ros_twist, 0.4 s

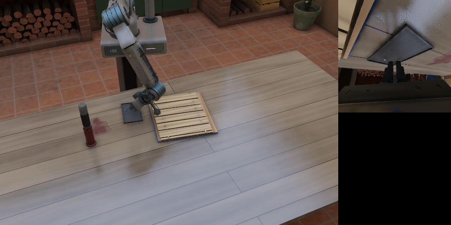R 460 13 38, -44 -51 -73, 76 -65 0, 7. Base. Camera 1711 56 1097, -74 8 -66, 12 99 0

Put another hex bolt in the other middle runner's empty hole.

twist: {linear: {x: 0.032, y: 0.110, z: 0.058}, angular: {x: 0.83, y: -0.69, z: 0.14}}
gripper: {position: 0.004}
cmd_vel: {linear: {x: 0.000, y: 0.000}, angular: {z: 0.000}}
